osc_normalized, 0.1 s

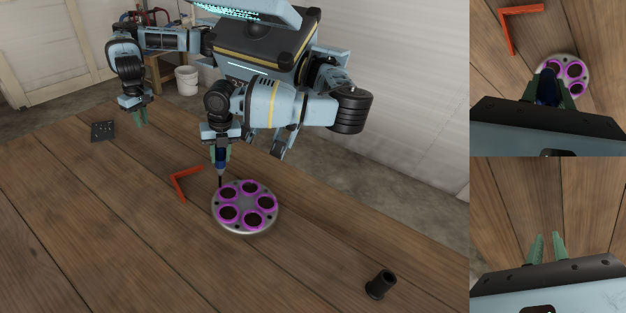R 485 -249 162, 0 0 -100, 100 0 0, 20. L 488 112 183, 0 0 -100, -70 71 0, 33. Base. Camera 962 459 713, -63 -39 -67, -56 83 4

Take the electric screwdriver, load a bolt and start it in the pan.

[0.000, 0.000, 0.000, 0.000, 0.000, 0.000, 0.64, 0.000, 0.000, 0.000, 0.000, 0.000, 0.000, 1.00, 0.000, 0.000, 0.000]
